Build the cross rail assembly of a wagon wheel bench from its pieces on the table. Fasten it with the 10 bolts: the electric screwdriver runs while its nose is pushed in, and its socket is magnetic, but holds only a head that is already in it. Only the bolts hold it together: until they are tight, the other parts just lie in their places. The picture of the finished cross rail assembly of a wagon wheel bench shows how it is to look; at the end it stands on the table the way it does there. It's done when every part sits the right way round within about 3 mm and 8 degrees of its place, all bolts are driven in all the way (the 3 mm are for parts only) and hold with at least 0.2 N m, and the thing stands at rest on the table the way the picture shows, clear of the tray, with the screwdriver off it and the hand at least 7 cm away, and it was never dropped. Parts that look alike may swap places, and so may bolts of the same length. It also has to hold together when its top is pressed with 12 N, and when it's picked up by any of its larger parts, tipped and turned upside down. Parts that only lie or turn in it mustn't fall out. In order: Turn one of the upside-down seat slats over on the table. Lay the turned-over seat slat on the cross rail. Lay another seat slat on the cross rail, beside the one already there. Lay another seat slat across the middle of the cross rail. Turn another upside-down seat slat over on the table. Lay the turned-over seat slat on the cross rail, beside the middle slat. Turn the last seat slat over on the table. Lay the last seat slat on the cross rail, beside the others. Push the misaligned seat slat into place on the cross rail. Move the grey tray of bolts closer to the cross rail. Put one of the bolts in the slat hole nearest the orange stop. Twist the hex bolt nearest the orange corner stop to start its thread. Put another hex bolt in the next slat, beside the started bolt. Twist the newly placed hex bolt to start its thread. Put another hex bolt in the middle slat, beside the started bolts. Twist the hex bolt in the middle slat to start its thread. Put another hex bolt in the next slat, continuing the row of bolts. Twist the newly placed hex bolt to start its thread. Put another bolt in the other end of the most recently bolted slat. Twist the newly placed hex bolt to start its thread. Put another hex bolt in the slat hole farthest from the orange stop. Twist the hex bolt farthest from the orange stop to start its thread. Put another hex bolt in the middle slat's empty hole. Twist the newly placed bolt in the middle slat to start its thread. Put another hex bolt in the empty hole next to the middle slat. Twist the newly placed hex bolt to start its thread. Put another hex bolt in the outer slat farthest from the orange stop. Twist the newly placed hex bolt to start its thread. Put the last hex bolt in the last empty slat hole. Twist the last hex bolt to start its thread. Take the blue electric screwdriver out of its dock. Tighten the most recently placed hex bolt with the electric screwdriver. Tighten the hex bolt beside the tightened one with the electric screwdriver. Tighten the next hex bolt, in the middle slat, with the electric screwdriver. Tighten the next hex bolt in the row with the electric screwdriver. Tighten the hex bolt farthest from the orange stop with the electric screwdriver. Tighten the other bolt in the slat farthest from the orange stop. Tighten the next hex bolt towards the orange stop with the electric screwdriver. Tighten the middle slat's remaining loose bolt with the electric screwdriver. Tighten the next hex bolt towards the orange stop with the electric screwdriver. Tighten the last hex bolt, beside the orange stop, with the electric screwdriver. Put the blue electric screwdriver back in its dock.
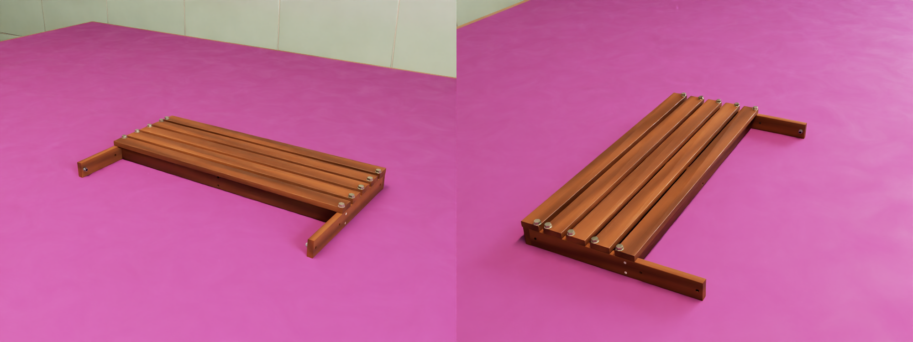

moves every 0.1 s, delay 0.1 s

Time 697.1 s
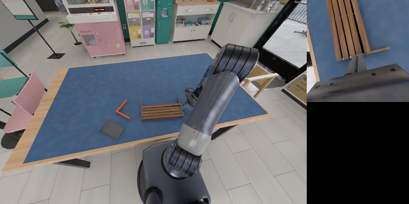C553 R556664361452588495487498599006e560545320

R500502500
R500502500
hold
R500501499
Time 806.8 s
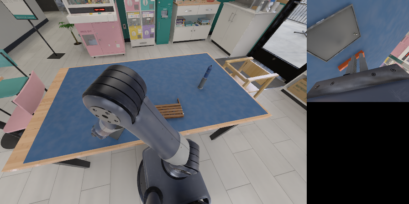C553 R432658335481574564412458521011e484541285

R485502496513466478500
R484504496513467478500
R484513496510474482500
R486520497506484489500
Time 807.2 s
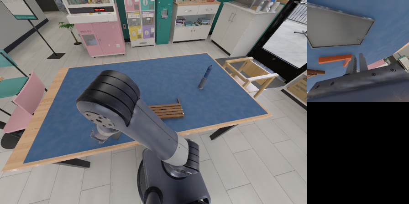C553 R424660333472570566405492469011e479545285

R492520498503492494500
R498515499
R501509499
hold
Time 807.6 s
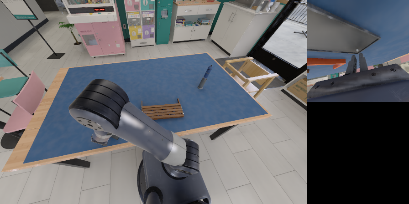C553 R421668332471570566409501458011e473550285

R501500500
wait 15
R500500500
R498501499
R498502499
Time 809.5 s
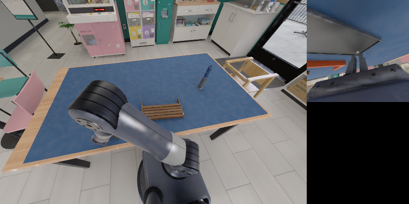C553 R421668332471570566409501459011e472550285

R499503500
R500503500
R501502500
R501501500
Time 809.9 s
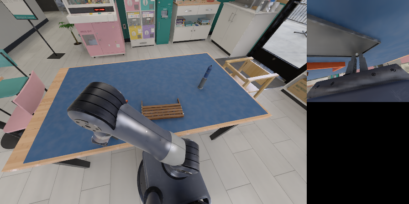C553 R420670332471570566409501459011e471552286

R501501500
hold
hold
R501500500500499500497
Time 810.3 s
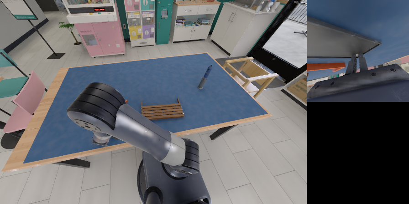C553 R420670332471570566409501459011e471552286

hold
hold
R501499500500501500497
hold
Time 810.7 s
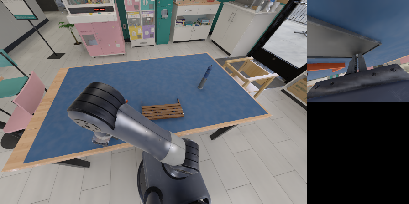C553 R420670332471570565409501458006e471552286

hold
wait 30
R501498500
R503490501
R509482502
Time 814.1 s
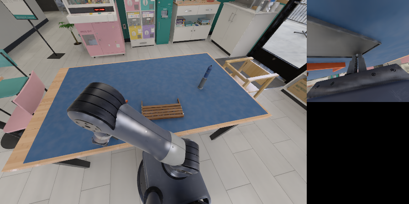C553 R421668332471570566409501459006e472550285

R522478506498502500500
R536479511496506499500
R546485514493513498500
R550491514489518497500
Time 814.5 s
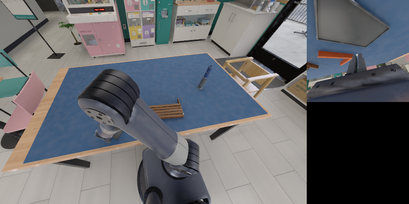C553 R435660336478574564405500468006e484541287

R552496514487520497500
R552498513487522497500
R551499512486522498500
R551499512486522500500
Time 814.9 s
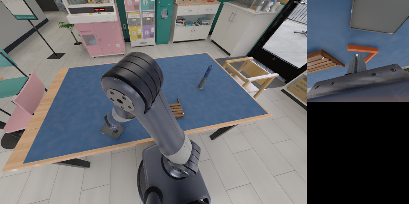C553 R457658340500586551400500499006e496535289

R552498513486523501500
R551498512487522502500
R550498512487522503500
R550498512487523504500
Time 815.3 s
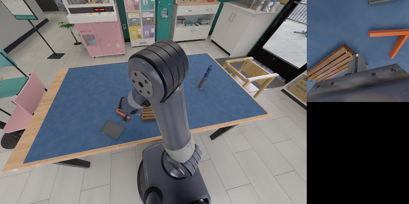C553 R479658345510595530405500532006e507532294

R550497512487523505500
R548496511488522506500
R547497512489521508500
R547498512490522508500
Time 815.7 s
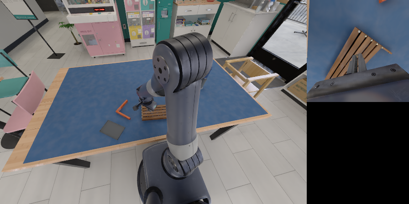C553 R500657350506600508422500562006e519531299

R547498512491522509500
R545498512491521510500
R546498512492522510500
R546497513493522511500
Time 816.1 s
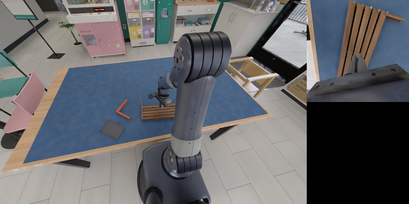C553 R520656356491599494447500585006e530532305

R545496513494522512500
R545496514495522512500
R545496515496519511500
R545497515498516509500
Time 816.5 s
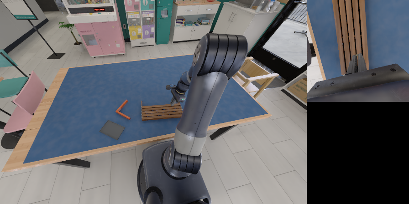C553 R540654362470595492477501597006e544536311

R543502514499512507500
R537507512499509505500
R522513508
R507516502
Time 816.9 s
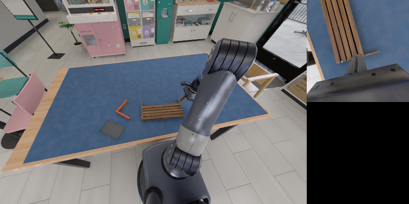C553 R555657367461592496491501600006e554541317

R501511500
hold
hold
hold
hold
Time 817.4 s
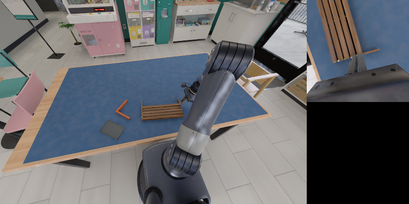C553 R555660368462592496490501600006e555542319

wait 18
R500500499
R500503499
R501505500
R501505500
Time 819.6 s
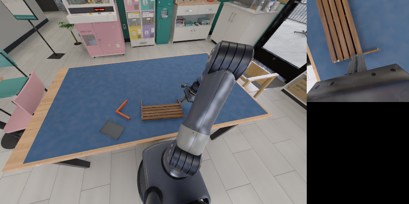C553 R555661368462592496490501600006e555543319

R500504499
R500504499
R500503500
R500502500
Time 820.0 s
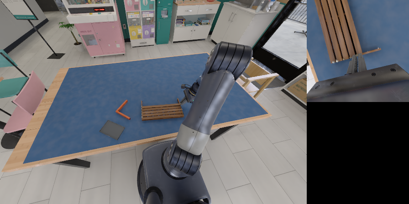C553 R555663368462592496490501600006e556544320

R500501499
R500501499
R500501500500500502500
R500500500500500505500
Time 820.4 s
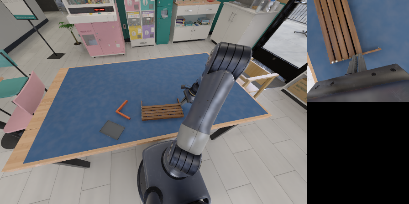C553 R555664368461592495490501600006e556544321

R501500500500500507500
R501501499499500507500
R501501500499500508500
R500500500499500508500
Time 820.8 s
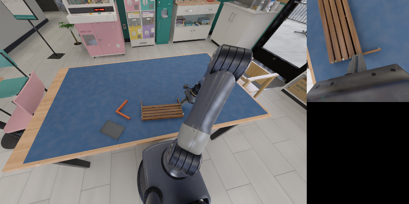C553 R555664368451587495490501600006e560547323

R501501499499500507500
R500501499500500505500
R500502499500501503500
hold
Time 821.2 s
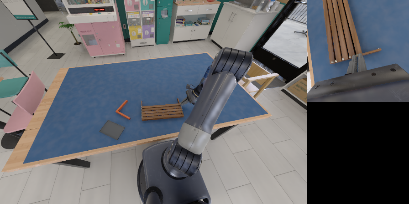C553 R556664368443582494491501600006e564550324

R499503498
R499504498
R500500500500500500500
hold
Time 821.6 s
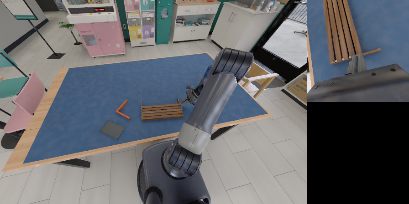C553 R556664368443582494491501600006e564550324

hold
hold
hold
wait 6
R500498500500500497500
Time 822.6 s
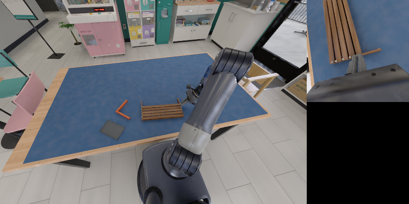C553 R556664368443582494491501600006e564550324

R499496500501500494500
R499494500501500490500
R499494500501500488500
R499493500501500489500
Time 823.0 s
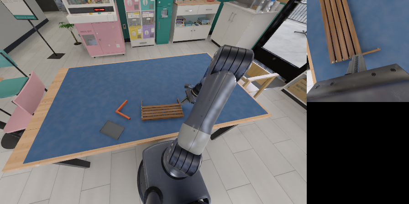C553 R555662368454589496491500600006e558545321

R499493499501500492500
R499494500
hold
hold
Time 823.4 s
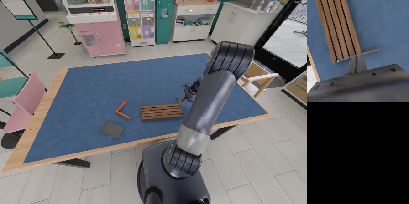C553 R555660368461592496491500600006e555543319

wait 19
R500501499
R500503498
R500505497
R500505497
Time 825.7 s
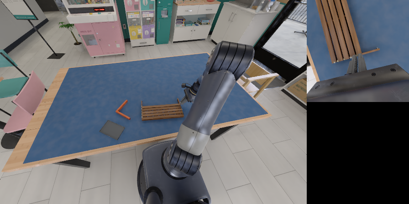C553 R555661367461592496491500600006e556543319

R500504498
R500503499
R500503500
R500502500
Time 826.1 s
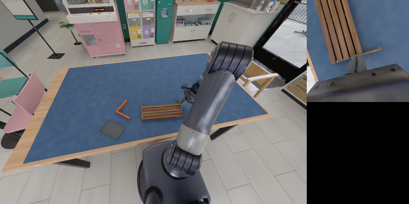C553 R555663367461592496491500600006e556544320

R500501500500500499500
R500501499500500500500
R500501499500500503500
R500500499500500505500
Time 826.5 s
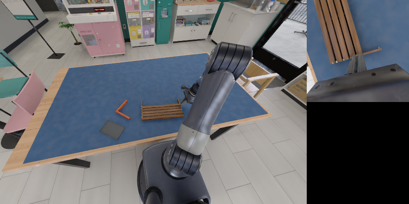C553 R555664367459591496491500600006e557544321

R501500500499500506500
R500500500499500508500
R500501499499500508500
R501500499500500508500
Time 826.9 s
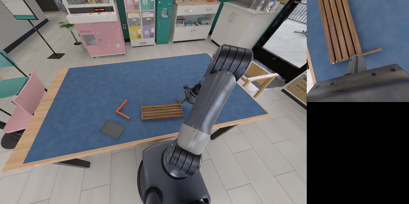C553 R555664367450586495491501600006e561547323

R501501499500500507500
R500501500499500505500
R500502500499500503500
R500503500
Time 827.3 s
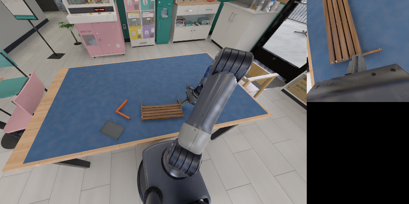C553 R555665367443582494491501600006e564550324

hold
R499501500
R500501500
R500501500
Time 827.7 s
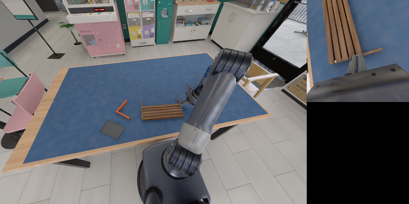C553 R555665367443582494491501600006e564551325

R500501499
R500501499
hold
hold
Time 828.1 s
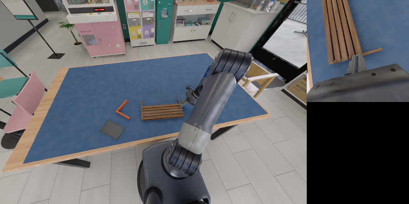C553 R555666367443582494491501600006e564551325

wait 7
R500501499500500499505
hold
R500499500
hold
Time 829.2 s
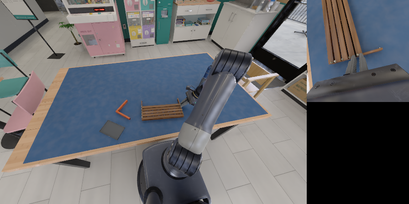C553 R555666367443582494491501600011e564551325

hold
hold
R499499499
R499496499501500498500
R499494500501500495500
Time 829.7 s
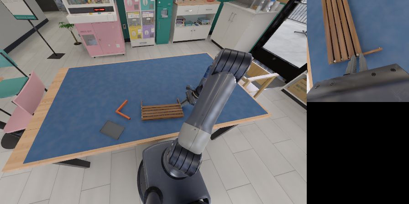C553 R555666367444582494491501600011e563550324

R499494499501500490500
R499497499501500486500
R498497500502500483500
R498497500502500481500
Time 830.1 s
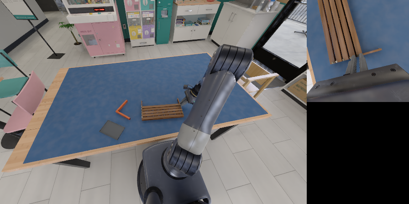C553 R555664367458591496491500600011e556544320

R499496499502500480500
R499496499502500480500
R499497499502500481500
R499497499501498484500
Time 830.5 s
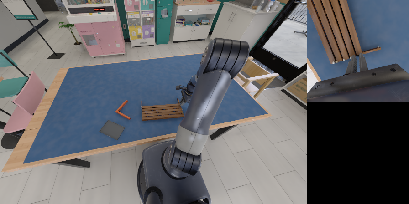C553 R554663367487599499491500600011e546538316

R500498499501490490500
R500500499501480497500
R500501500500467499500
R501501500500459500500
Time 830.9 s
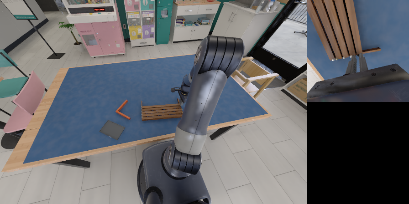C553 R554662367499600500469500595011e543538315

R500501499500457500500
R500501499500459500500
R500501500500466500500
R501500500500476500500
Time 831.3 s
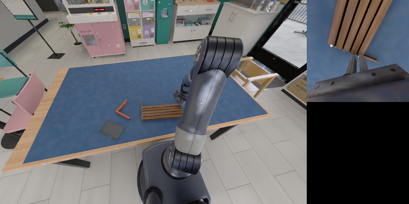C553 R554663367499600499419500559011e544538316

R501500499500487500500
R500500499
hold
hold
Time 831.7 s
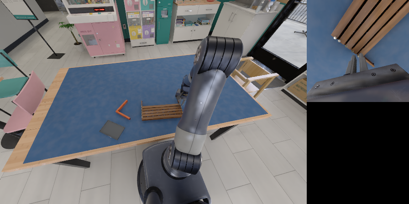C553 R554663367499600499411500545011e544538316

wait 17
R500500500499500500500
R500502501496500500500
R500504501495500501500
R500504500495500501500
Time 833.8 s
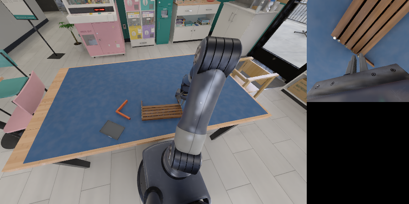C553 R554664367499600495411501545011e544540318

R500502499496500501500
hold
R500500499500500500500
R500500499501500500496
